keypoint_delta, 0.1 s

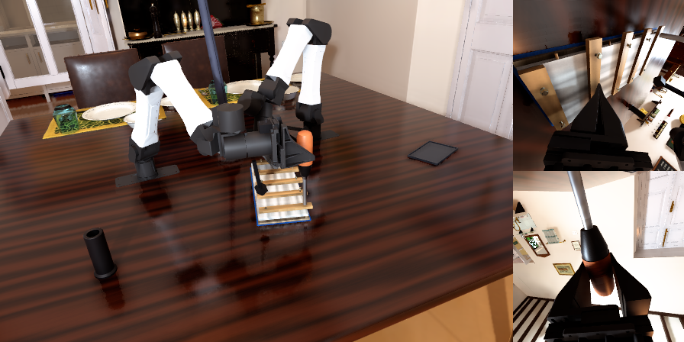R 94 379 794, 99 0 15, -15 0 99, 37. L 23 503 997, -9 74 -67, -11 -67 -73, 0. Camera 542, -3 46 89, 100 7 0

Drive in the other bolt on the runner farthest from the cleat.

R500500500499500510502500490 L500500500500497497501503503
